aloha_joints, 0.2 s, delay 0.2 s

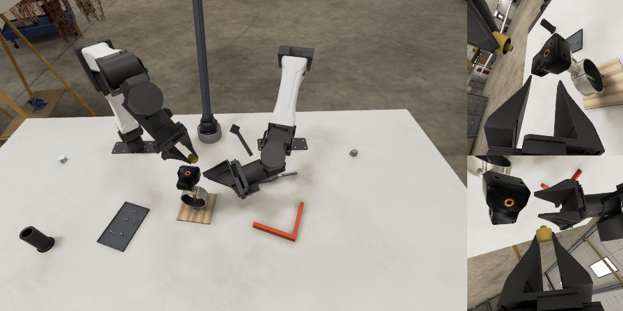R joints 39 14 64 65 75 18, 351 6 261, 30 57 -77, -49 78 38, 21. L joints 17 -3 135 -15 36 91, 351 42 188, 27 -93 -27, -45 12 -88, 39. Camera 752 130 717, -66 -3 -75, 0 100 -3
[0.291, -0.051, 2.354, -0.262, 0.629, 1.594, 0.52, 0.675, 0.238, 1.116, 1.135, 1.312, 0.320, 0.28]

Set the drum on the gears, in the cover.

[0.291, -0.051, 2.354, -0.262, 0.629, 1.594, 0.52, 0.717, 0.257, 1.074, 1.211, 1.392, 0.097, 0.22]
